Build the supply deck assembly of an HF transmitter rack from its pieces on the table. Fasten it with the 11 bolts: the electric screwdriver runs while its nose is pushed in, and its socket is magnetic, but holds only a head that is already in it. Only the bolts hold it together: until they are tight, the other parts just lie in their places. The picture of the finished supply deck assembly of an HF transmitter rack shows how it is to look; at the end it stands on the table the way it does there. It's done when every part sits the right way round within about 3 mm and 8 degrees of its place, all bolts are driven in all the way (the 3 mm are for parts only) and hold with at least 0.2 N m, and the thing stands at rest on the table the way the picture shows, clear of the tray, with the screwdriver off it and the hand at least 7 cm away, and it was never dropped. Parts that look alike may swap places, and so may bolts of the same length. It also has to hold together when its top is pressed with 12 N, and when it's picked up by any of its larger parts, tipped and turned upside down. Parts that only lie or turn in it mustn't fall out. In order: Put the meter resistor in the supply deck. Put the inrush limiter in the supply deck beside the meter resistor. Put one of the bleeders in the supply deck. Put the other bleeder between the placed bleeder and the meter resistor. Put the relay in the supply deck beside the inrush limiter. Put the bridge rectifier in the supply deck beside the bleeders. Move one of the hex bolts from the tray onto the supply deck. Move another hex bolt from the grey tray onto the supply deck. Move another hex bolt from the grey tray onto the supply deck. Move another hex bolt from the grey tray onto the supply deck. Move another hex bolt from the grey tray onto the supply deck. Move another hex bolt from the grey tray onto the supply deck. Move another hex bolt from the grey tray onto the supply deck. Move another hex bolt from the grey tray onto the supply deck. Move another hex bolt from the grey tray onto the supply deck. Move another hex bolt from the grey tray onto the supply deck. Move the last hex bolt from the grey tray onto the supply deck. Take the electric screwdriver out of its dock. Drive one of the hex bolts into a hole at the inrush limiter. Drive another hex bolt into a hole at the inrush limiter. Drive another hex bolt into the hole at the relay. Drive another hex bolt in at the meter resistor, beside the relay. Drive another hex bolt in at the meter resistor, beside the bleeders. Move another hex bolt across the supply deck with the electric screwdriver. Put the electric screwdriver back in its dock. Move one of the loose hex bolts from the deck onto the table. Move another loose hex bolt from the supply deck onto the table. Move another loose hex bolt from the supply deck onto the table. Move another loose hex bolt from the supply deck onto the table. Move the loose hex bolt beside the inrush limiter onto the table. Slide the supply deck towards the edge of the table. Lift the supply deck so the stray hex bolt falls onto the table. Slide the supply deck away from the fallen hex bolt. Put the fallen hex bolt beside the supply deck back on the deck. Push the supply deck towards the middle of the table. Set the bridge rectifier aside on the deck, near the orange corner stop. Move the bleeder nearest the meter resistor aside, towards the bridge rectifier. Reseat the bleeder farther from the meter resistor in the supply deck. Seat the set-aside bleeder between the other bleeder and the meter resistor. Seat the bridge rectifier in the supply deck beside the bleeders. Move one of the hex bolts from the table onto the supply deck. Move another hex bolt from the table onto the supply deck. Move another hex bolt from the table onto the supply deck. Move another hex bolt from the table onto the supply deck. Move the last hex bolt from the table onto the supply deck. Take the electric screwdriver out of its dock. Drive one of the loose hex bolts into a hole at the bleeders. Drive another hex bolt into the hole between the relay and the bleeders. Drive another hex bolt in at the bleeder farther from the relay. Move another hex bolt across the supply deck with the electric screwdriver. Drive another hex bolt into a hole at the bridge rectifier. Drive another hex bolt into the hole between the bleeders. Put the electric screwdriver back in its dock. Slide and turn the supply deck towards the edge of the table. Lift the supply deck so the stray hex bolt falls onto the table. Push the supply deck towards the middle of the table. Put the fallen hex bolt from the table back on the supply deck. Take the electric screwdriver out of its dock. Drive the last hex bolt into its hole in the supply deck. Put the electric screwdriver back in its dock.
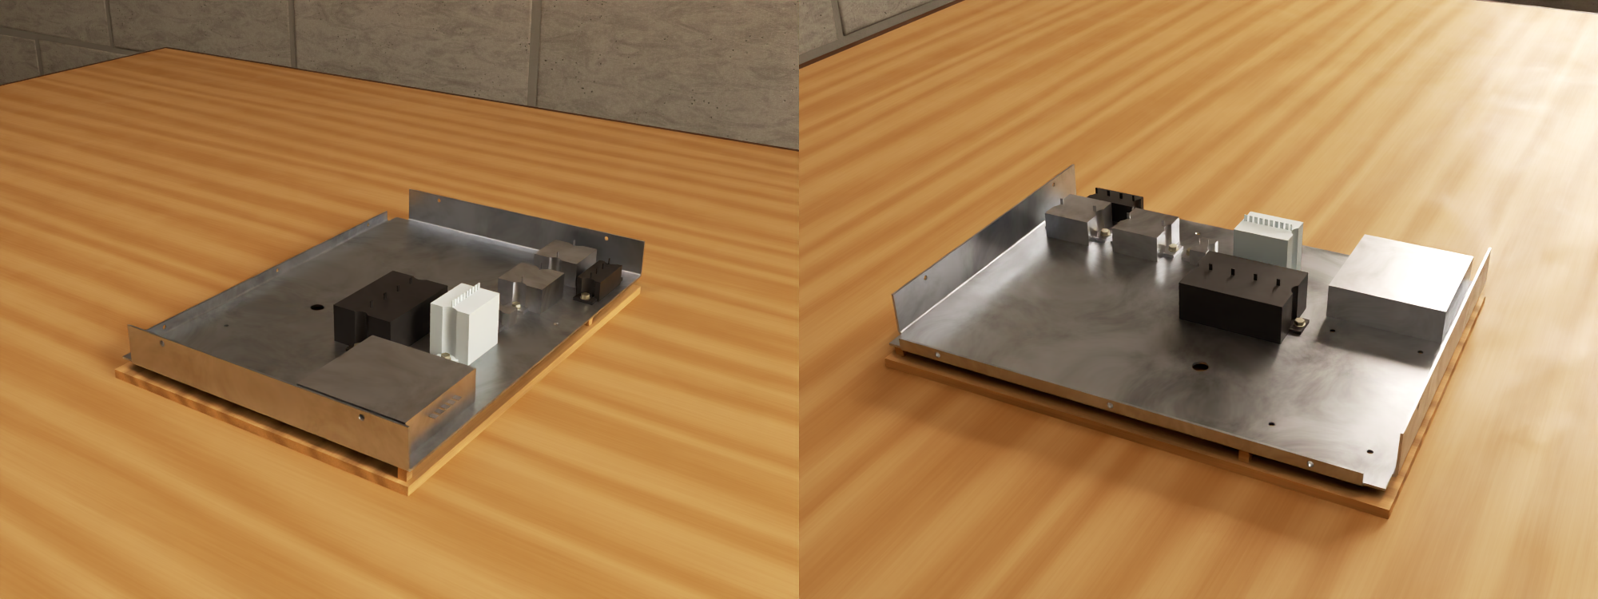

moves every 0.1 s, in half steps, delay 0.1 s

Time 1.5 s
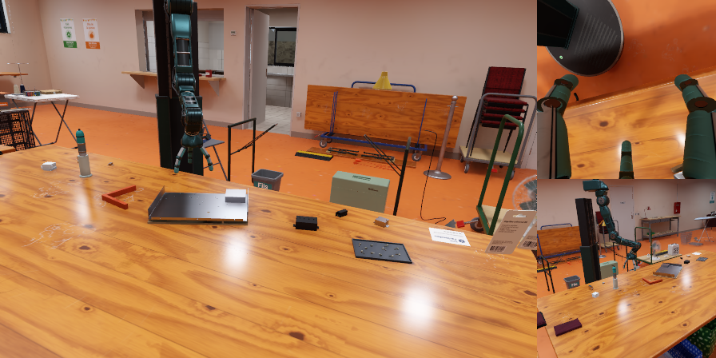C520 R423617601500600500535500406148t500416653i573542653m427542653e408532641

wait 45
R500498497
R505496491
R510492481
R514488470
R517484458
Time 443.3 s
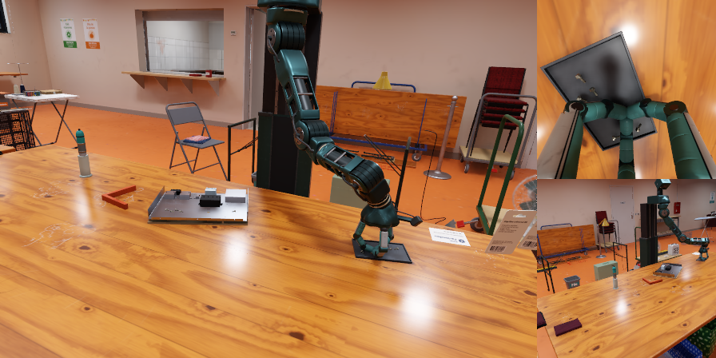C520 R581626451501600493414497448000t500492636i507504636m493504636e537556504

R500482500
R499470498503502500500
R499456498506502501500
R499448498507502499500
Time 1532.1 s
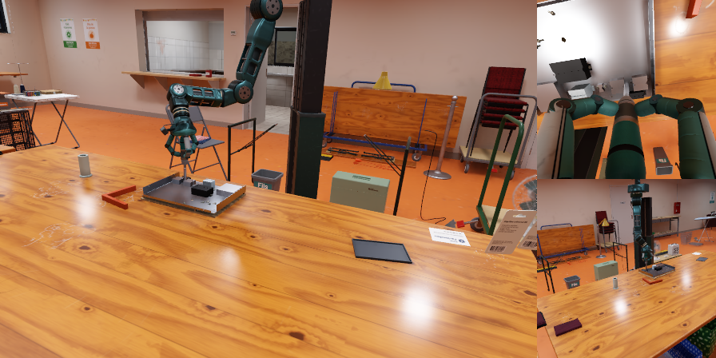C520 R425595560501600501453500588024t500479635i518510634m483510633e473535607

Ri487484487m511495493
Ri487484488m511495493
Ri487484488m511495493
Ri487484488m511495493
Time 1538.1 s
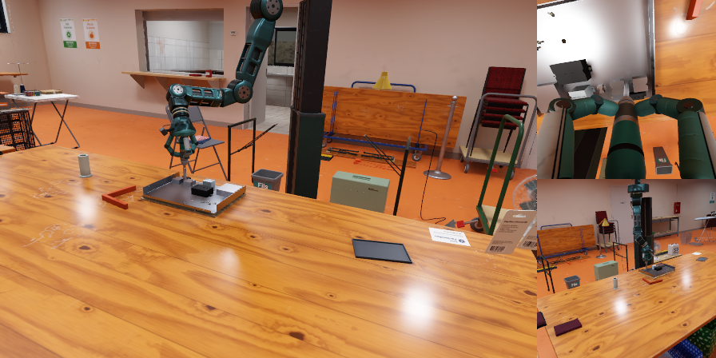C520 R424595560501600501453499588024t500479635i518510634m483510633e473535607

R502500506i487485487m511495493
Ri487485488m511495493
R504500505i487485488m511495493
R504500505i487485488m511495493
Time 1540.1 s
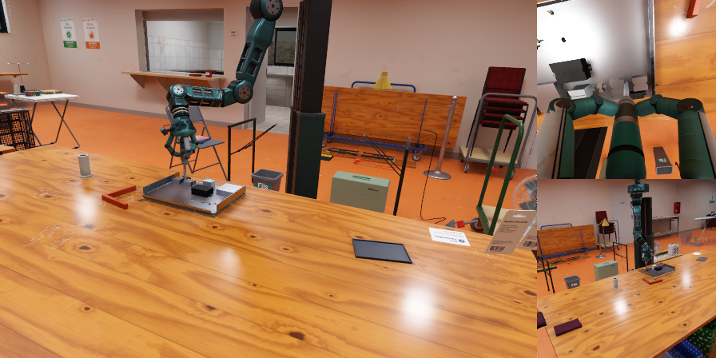C520 R425595560501600501453500588024t500479634i518510634m483510633e473535607

R495500504i487485488m512495493
R495500504i487485488m512495493
R497500505i487485487m512495492
R501502502i487485487m512495492
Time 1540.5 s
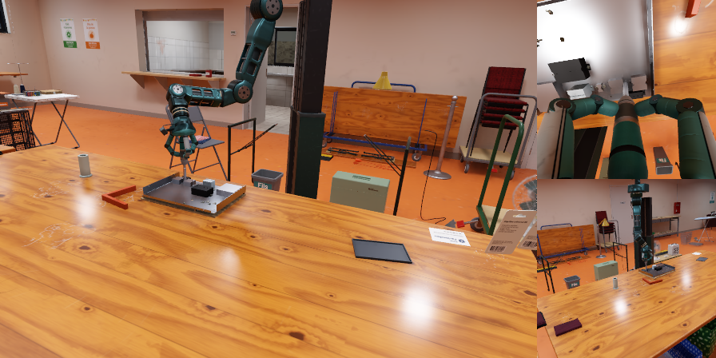C520 R424595561501600501453500588024t500479634i518510634m483510634e473535607

R503502497i487485487m512495492
R503502495i487485487m512495492
R504502492i487485487m512495492
Ri487485487m512495492
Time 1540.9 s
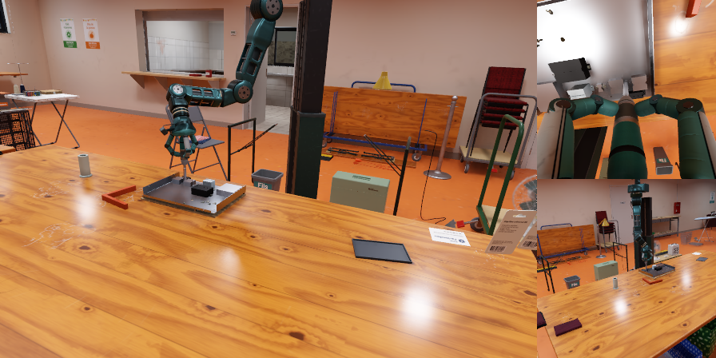C520 R424595561501600501453500588024t500479634i518510634m483510633e473535607

R500500500i487485487m512495492
R500500503i487485488m512495493
Ri487485488m512495493
R501500502i487485487m512495492
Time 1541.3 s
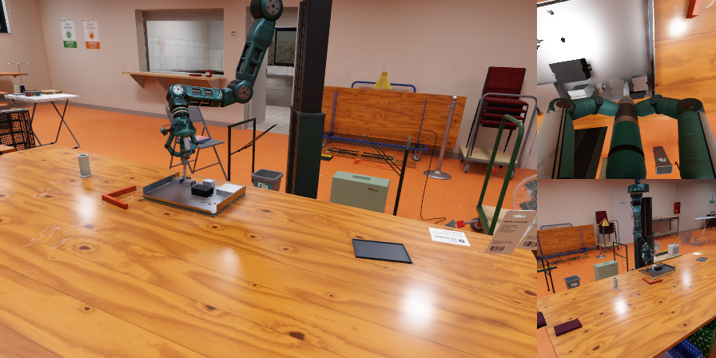C520 R424595560501600501453499588024t500479634i518510634m483510633e473535607

Ri487485487m512495492
Ri487485487m512495492
Ri487485487m512495492
Ri487485487m512495492
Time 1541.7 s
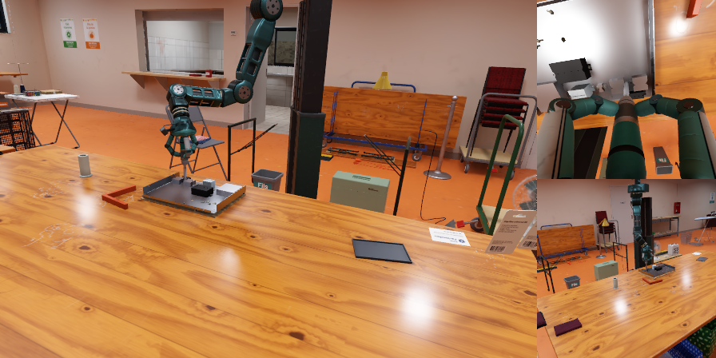C520 R425595560501600501453500588024t500479634i518510634m483510633e473535607

Ri487485487m512495492
Ri487485487m512495492
Ri487485487m512495492
Ri487485487m512495492
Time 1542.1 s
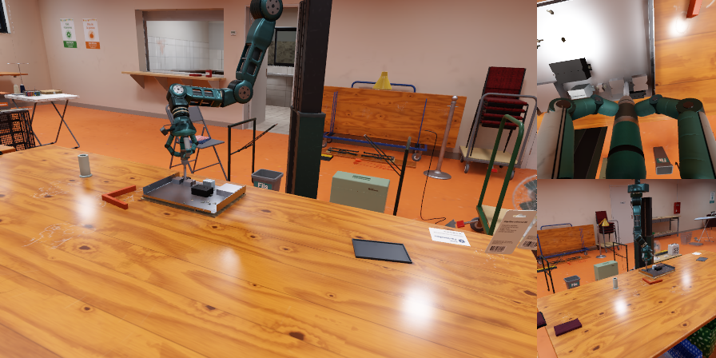C520 R425595560501600501453500588024t500479634i518510634m483510633e473535607

Ri487485487m512495492
Ri487485487m512495492
Ri487485487m512494492
Ri487485487m512494492
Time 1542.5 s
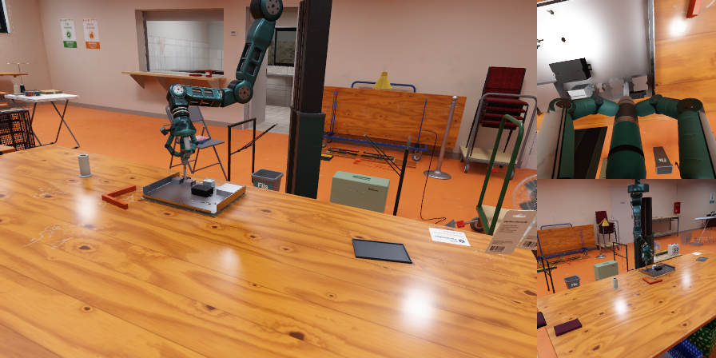C520 R425595560501600501453500588024t500479634i518510634m483510633e473535607

Ri487485487m512494492
Ri487485487m512494492
Ri487485487m512494492
Ri487485487m512494492
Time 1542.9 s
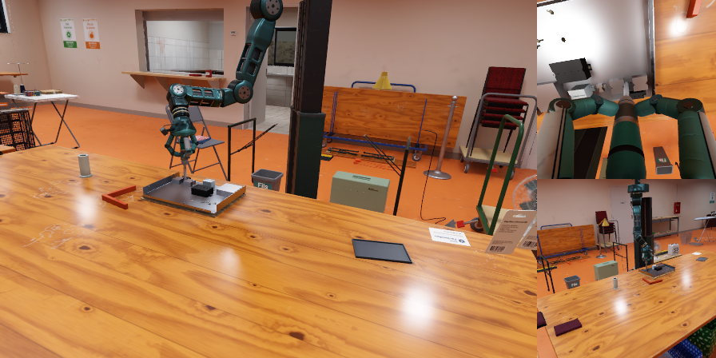C520 R425595560501600501453500588024t500479634i518510634m483510633e473535607

Ri487485487m512494492
Ri487485487m512494492
Ri487485487m512494492
Ri487485487m512494492
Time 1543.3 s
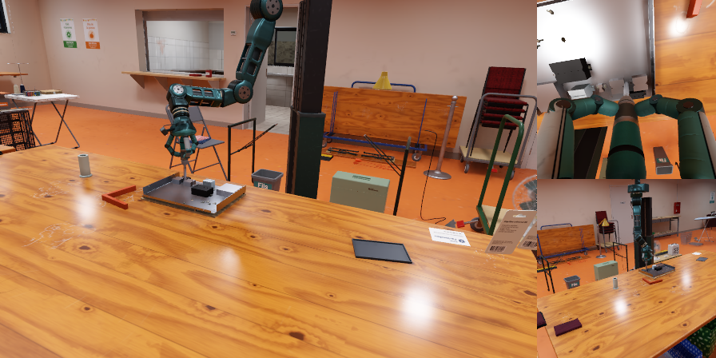C520 R425595560501600501453500588024t500479634i518510634m483510633e473535607

Ri487485487m512494492
Ri487485487m512494492
Ri487485487m512494492
Ri487485487m512494492
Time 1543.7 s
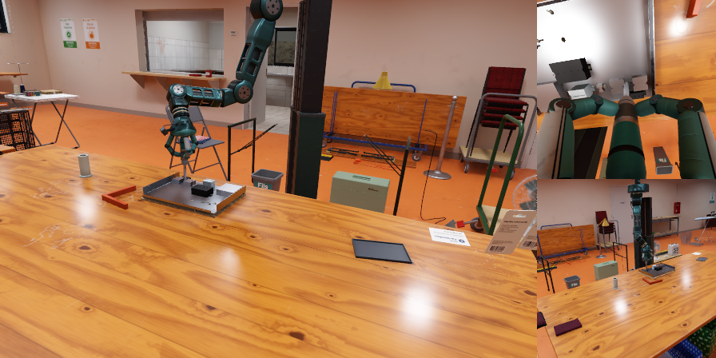C520 R425595560501600501453500588024t500479634i518510634m483510633e473535607

Ri487485488m512494492
Ri487485488m512494492
Ri487485487m512494492
Ri487485487m512494492
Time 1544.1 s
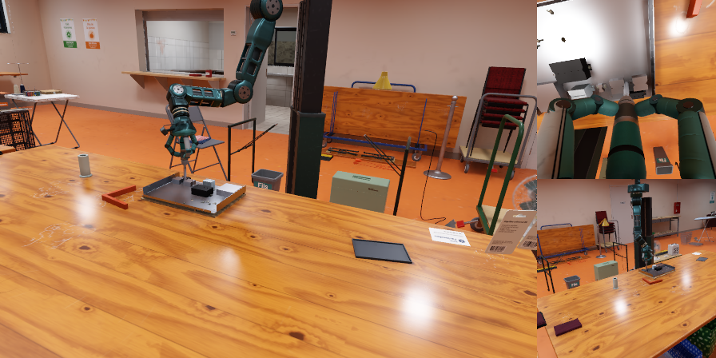C520 R425595560501600501453500588024t500479634i518510634m483510633e473535607

Ri487485488m512494492
Ri487485488m512494492
Ri487485488m512494492
Ri487485487m512494492
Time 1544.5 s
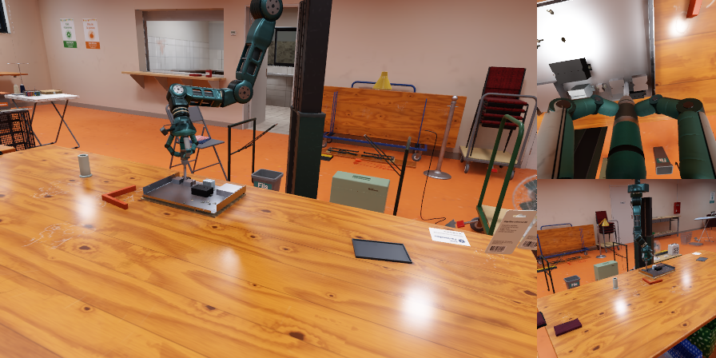C520 R425595560501600501453500588024t500479634i518510634m483510633e473535607

Ri487485488m512494492
Ri487485488m512494492
Ri487485488m512494492
Ri487485488m512494492
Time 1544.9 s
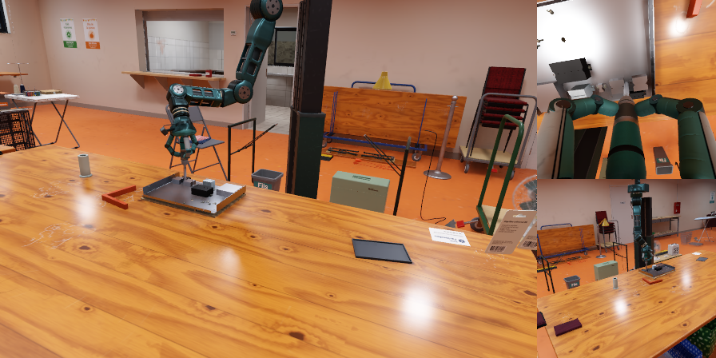C520 R425595560501600501453500588024t500479634i518510634m483510633e473535607

Ri487485488m512494492
Ri487485488m512494492
Ri487485488m512494492
Ri487485488m512494492
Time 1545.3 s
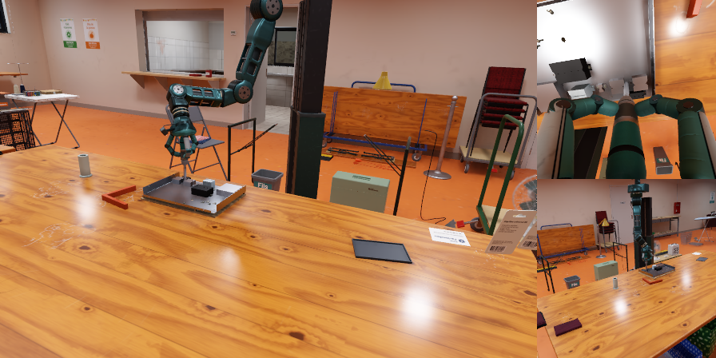C520 R425595560501600501453500588024t500479634i518510634m483510633e473535607

Ri487485488m512494492
Ri487485488m512494492
Ri487485488m512494492
Ri487485488m512494492
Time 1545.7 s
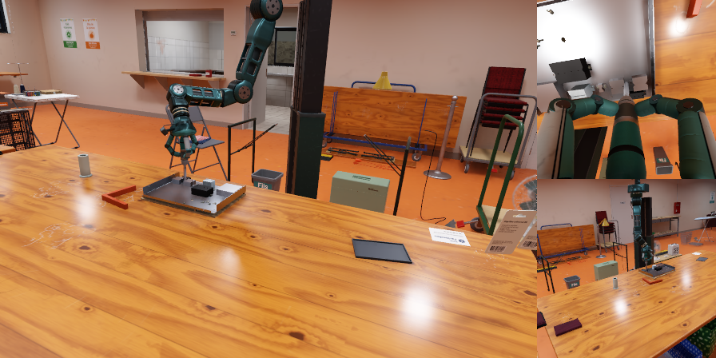C520 R425595560501600501453500588024t500479634i518510634m483510633e473535607

Ri487485488m512494492
Ri487485488m512494492
Ri487485488m512494492
Ri487485488m512494492
